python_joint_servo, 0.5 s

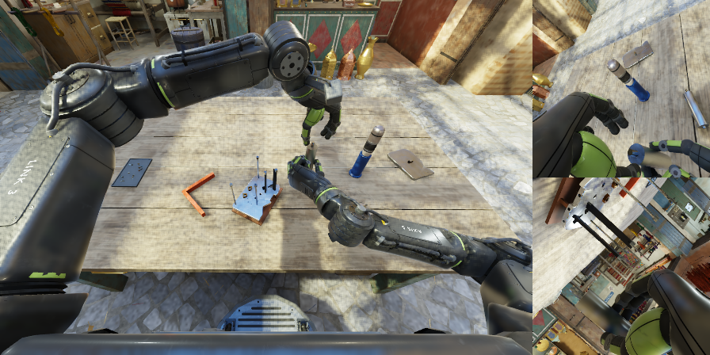R joints 41 48 -69 137 -19 -62 -23, 476 -117 191, 96 -27 -6, 26 95 -18, 22, tips 20 25 125, 24 63 125, 6 60 124, -10 43 56, -22 42 51. L joints 100 9 -84 83 88 -63 18, 483 -128 271, 0 0 -100, -50 87 0, 46, tips 15 -16 124, 24 -77 125, 7 -77 125, -10 -40 66, -21 -39 59. Torso joints 365. Base. Head 0 50. Camera 100 -2 569, 64 0 -77, 0 -100 0
right.servo_j([0.711, 0.836, -1.200, 2.392, -0.328, -1.074, -0.402])
right.gripper.move(0.022)
right.move_thumb(0.020, 0.025, 0.125)
right.move_index(0.024, 0.063, 0.125)
right.move_middle(0.006, 0.060, 0.124)
right.move_ring(-0.010, 0.043, 0.056)
right.move_little(-0.022, 0.042, 0.051)
left.servo_j([1.747, 0.150, -1.463, 1.455, 1.543, -1.106, 0.307])
left.gripper.move(0.046)
left.move_thumb(0.015, -0.016, 0.124)
left.move_index(0.024, -0.077, 0.125)
left.move_middle(0.007, -0.077, 0.125)
left.move_ring(-0.010, -0.040, 0.066)
left.move_little(-0.021, -0.039, 0.059)
torso.move(0.365)
base.move(0.000, 0.000, 0.000)
head.move(0.001, 0.872)

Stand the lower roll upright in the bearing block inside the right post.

right.servo_j([0.712, 0.836, -1.200, 2.394, -0.326, -1.076, -0.404])
right.gripper.move(0.006)
right.move_thumb(0.018, 0.046, 0.119)
right.move_index(0.022, 0.051, 0.121)
right.move_middle(0.005, 0.051, 0.119)
right.move_little(-0.021, 0.041, 0.052)
left.servo_j([1.694, 0.168, -1.489, 1.498, 1.488, -1.061, 0.335])
left.move_thumb(0.015, -0.017, 0.124)
left.move_index(0.023, -0.078, 0.125)
left.move_little(-0.021, -0.039, 0.060)
